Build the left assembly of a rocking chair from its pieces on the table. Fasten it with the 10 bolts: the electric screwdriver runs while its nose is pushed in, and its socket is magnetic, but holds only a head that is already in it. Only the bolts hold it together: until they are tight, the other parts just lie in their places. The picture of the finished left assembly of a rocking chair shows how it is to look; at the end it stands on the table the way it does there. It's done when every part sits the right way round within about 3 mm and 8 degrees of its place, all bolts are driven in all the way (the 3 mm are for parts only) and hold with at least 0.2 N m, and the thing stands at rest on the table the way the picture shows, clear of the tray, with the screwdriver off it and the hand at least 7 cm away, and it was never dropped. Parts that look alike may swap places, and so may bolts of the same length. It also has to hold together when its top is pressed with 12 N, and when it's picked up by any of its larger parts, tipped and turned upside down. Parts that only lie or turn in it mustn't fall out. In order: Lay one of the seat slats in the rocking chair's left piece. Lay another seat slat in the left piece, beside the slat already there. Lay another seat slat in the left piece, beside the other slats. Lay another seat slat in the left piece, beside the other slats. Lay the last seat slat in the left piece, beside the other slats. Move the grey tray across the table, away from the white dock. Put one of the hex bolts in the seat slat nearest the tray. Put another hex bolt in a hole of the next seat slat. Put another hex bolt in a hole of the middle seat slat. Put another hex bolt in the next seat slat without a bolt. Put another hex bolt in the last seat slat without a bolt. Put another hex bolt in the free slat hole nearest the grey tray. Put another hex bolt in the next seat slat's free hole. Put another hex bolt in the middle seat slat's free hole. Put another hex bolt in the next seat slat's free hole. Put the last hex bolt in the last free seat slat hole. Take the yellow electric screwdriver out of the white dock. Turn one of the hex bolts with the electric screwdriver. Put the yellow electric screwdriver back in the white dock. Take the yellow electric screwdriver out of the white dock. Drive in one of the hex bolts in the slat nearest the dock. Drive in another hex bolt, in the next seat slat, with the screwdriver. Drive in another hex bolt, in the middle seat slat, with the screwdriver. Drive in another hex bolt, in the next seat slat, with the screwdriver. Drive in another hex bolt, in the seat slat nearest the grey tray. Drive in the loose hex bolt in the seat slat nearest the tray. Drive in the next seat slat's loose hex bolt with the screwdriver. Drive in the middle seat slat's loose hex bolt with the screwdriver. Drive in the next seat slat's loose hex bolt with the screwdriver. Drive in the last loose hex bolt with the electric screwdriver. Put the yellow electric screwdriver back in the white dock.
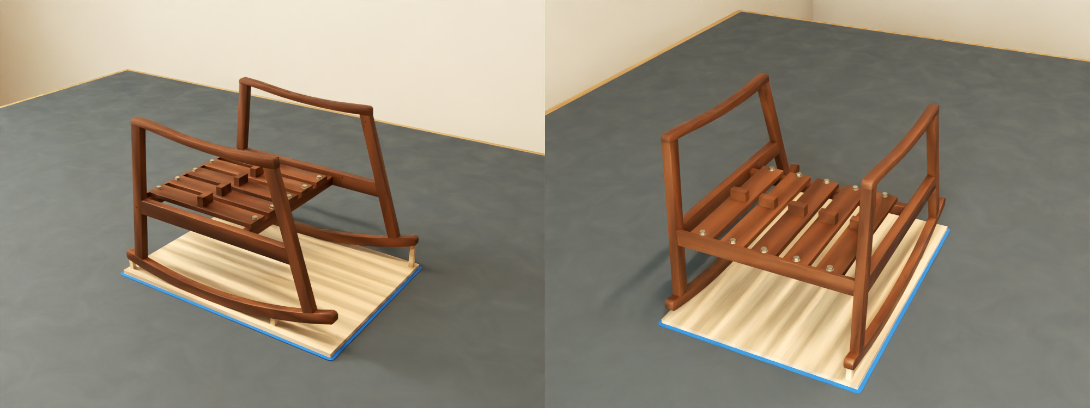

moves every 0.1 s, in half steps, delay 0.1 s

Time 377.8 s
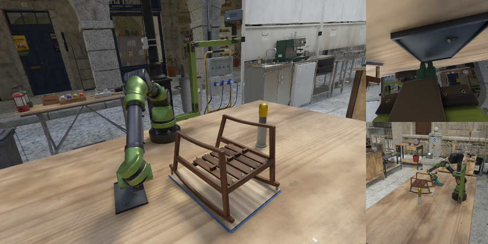C520 R452595383473566570407501464006e462515408

R530428520479494476500
R546426524471490465500
R560430522465488459500
R570434518463486458500
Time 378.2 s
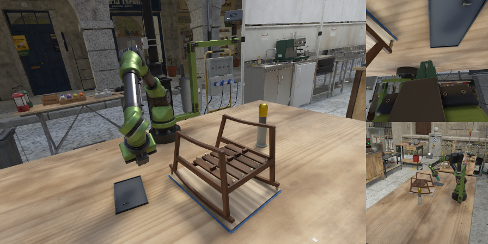C520 R462579388487584553411514456006e457494424

R579440516459484461500
R587448516459484463500
R591458511459484465500
R596468507459482470500e532458582
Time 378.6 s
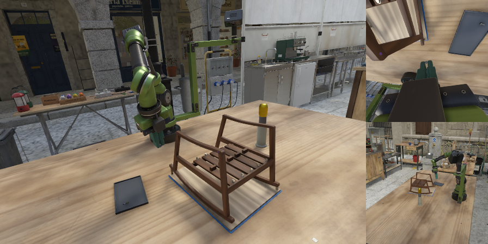C520 R480568391507597524423521440006e459479445

R601478501458482472500
R606486496457484473500
R606496492458484476500
R604508491459486479500
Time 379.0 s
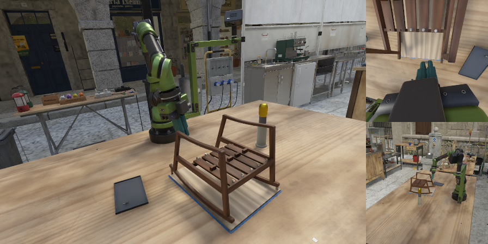C520 R503565391524597495435512425006e466474459

R596518489464488483500
R584524490471490487500
R565524491480494492500
R546520494489498494500
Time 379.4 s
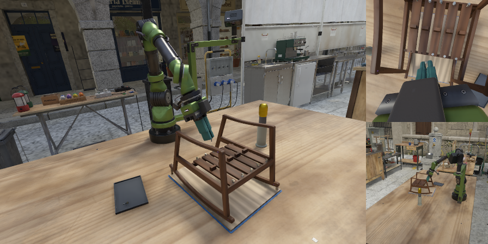C520 R520569389534591476441501419006e468474458

R529516497496498498500
R515514497
R506510497
R503508499
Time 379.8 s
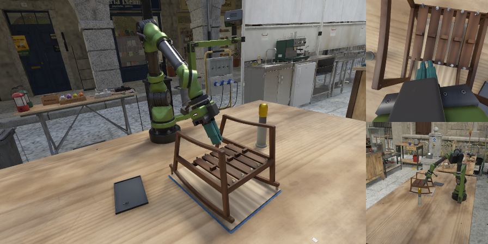C520 R525572388535590475442500419006e469475454

R500506500
R500506500
hold
hold
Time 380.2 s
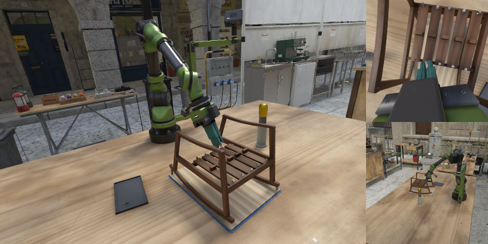C520 R525573388535590475442500419006e469475453

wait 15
R500504500
R500506500
R500506500
R501504498
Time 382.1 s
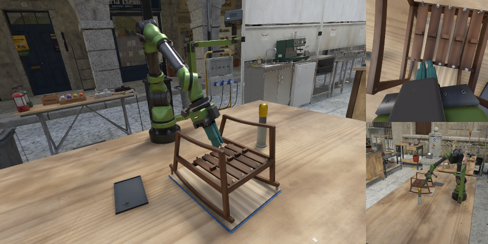C520 R525574388535590475442500419006e469476453

R501504498
R500504500
R498504499
R498506499500500500500
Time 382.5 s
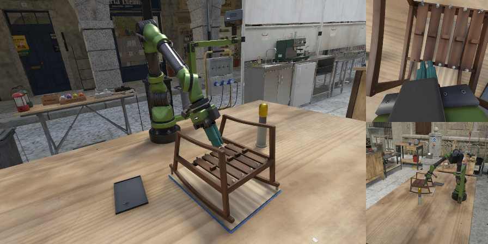C520 R525574388535590475442500418006e469476452

hold
hold
hold
hold
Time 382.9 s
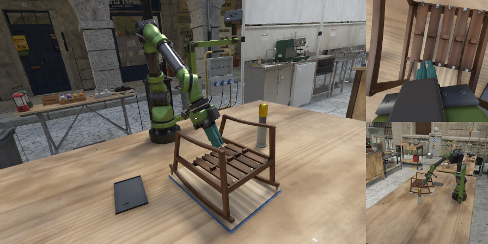C520 R525575387535590475442500418006e468476452

hold
hold
hold
R499502502
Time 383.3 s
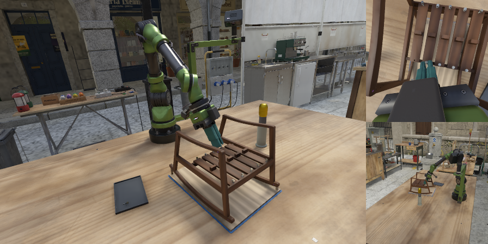C520 R525575387535590475442500418006e468476452

R499498502
R500496500
hold
R500500500
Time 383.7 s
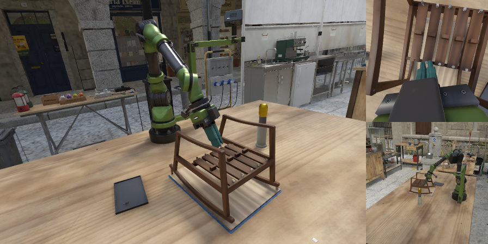C520 R525574388535590475442500418006e469476453

R499502502
R499504502
R500504500
R500504500
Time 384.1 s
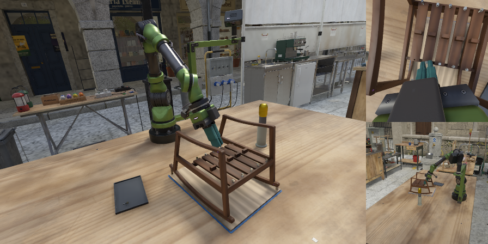C520 R525575388535590475442500418006e468476452

hold
hold
hold
hold
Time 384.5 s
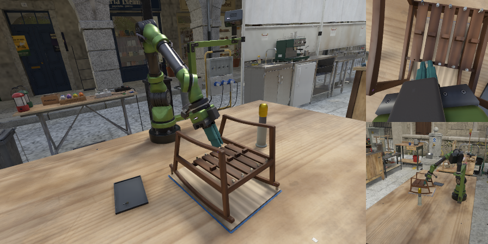C520 R525575388535590475442500418006e468476452

hold
hold
R500500500
R500498500
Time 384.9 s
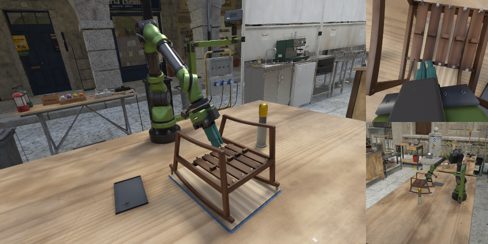C520 R525575388535590475442500418006e468476453

R500496500
R502498501
hold
R500504500
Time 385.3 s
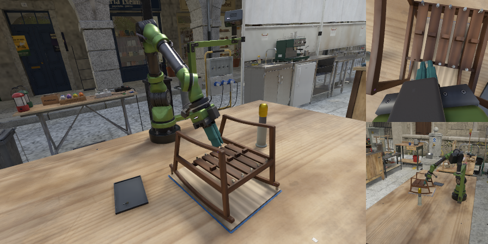C520 R525574388535590475442500419006e469476453

R500506500
hold
hold
R502504501
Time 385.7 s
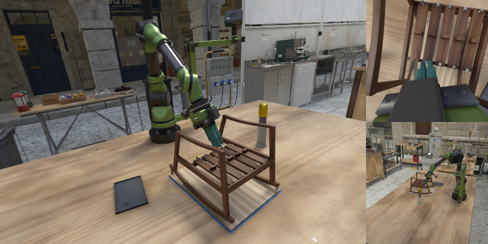C520 R525575388535590475442500419006e469476453

hold
hold
hold
hold
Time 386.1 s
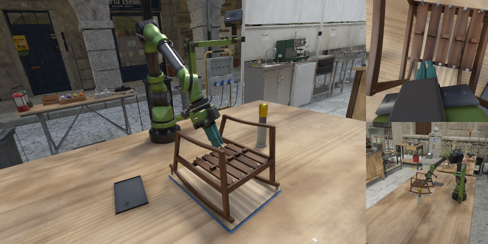C520 R525575388535590475442500419006e469476453

R501502503
R501498503
R500496500
R497496496
